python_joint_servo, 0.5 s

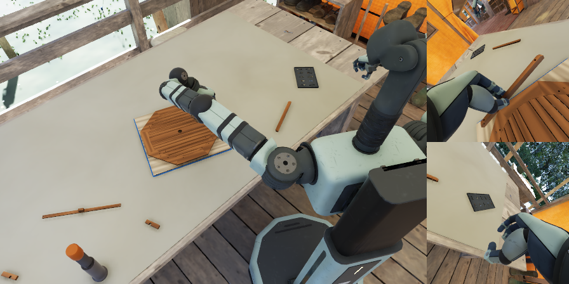R joints 150 57 36 115 49 -2 -47, 502 -289 152, 0 0 -100, 98 18 0, 16, tips 14 19 90, 14 60 91, 6 36 62, -8 34 55. L joints 106 36 7 40 -70 -73 -36, 537 334 76, -18 -4 -98, -25 97 0, 4, tips 13 -27 104, 18 -43 106, 4 -44 105, -11 -41 102. Torso joints 597. Base. Camera -352 469 994, 61 -10 -79, -20 -98 -4
right.servo_j([2.625, 0.991, 0.634, 2.005, 0.863, -0.040, -0.813])
right.gripper.move(0.016)
right.move_thumb(0.014, 0.019, 0.090)
right.move_index(0.014, 0.060, 0.091)
right.move_middle(0.006, 0.036, 0.062)
right.move_ring(-0.008, 0.034, 0.055)
left.servo_j([1.857, 0.628, 0.120, 0.697, -1.214, -1.274, -0.628])
left.gripper.move(0.004)
left.move_thumb(0.013, -0.027, 0.104)
left.move_index(0.018, -0.043, 0.106)
left.move_middle(0.004, -0.044, 0.105)
left.move_ring(-0.011, -0.041, 0.102)
torso.move(0.597)
base.move(0.000, 0.000, 0.000)

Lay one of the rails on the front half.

right.gripper.move(0.017)
left.servo_j([1.737, 0.694, 0.290, 0.609, -1.153, -1.413, -0.931])
left.gripper.move(0.000)
left.move_thumb(0.013, -0.034, 0.102)
left.move_index(0.017, -0.039, 0.104)
left.move_middle(0.004, -0.045, 0.105)
left.move_ring(-0.011, -0.039, 0.102)
